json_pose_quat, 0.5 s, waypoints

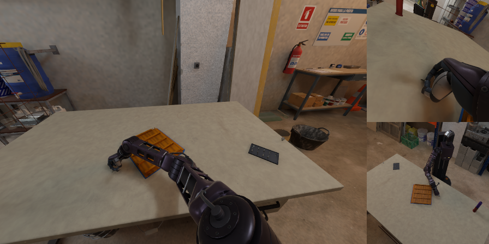R 624 -198 -3, -6 31 -95, 98 19 0, 0, tips 15 34 89, 16 45 90, 6 38 53, -9 35 47, -18 35 43. Base. Head -54 33. Camera 103 -75 553, 49 -68 -54, -81 -58 0
{"arm": {"position": [0.624, -0.198, -0.003], "rotation": [0.121, -0.629, -0.761, -0.103], "gripper": 0.000, "thumb": [0.015, 0.034, 0.089], "index": [0.016, 0.045, 0.090], "middle": [0.006, 0.038, 0.053], "ring": [-0.009, 0.035, 0.047], "little": [-0.018, 0.035, 0.043]}, "base": [0.000, 0.000, 0.000], "head": [-0.948, 0.570]}

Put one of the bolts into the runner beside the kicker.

{"arm": {"position": [0.624, -0.198, 0.014], "thumb": [0.015, 0.036, 0.089], "index": [0.017, 0.042, 0.089], "middle": [0.006, 0.038, 0.054], "ring": [-0.009, 0.035, 0.048], "little": [-0.018, 0.034, 0.044]}, "head": [-0.947, 0.571]}
